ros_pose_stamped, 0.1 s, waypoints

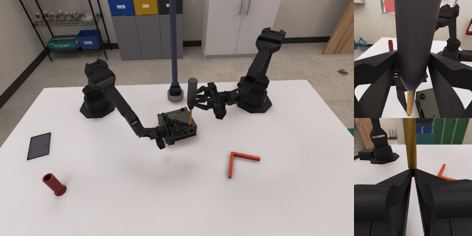R 384 51 155, -23 97 -11, 97 23 1, 3. L 381 61 305, 3 -100 -8, -100 -3 -1, 35. Camera 974 6 810, -70 0 -71, 2 100 -2
right_pose: {position: {x: 0.3843, y: 0.0509, z: 0.1546}, orientation: {x: -0.459, y: -0.586, z: -0.416, w: 0.522}}
right_gripper: {position: 0.0026}
left_pose: {position: {x: 0.3807, y: 0.0610, z: 0.3052}, orientation: {x: 0.525, y: -0.512, z: 0.491, w: 0.469}}
left_gripper: {position: 0.0345}

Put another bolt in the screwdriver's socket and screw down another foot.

right_pose: {position: {x: 0.3842, y: 0.0509, z: 0.1541}, orientation: {x: -0.460, y: -0.583, z: -0.416, w: 0.524}}
right_gripper: {position: 0.0000}
left_pose: {position: {x: 0.3809, y: 0.0619, z: 0.3010}, orientation: {x: 0.524, y: -0.510, z: 0.493, w: 0.471}}
left_gripper: {position: 0.0246}
